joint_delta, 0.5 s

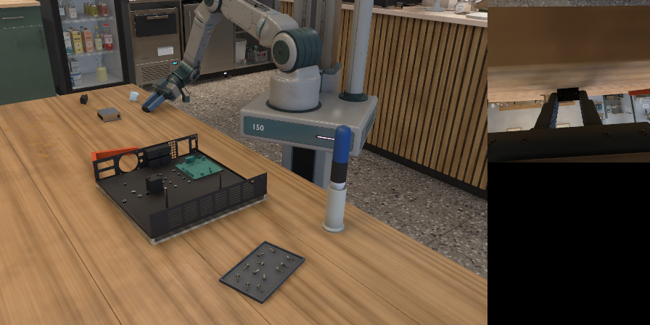R joints 119 67 1 82 70 67 34, -34 -591 779, 80 -36 -49, 41 91 0, 30. Torso joints 505. Base. Camera 1267 364 1304, -83 -36 -43, -40 92 0

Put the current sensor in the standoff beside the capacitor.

R470423487562473492518470 B500500500
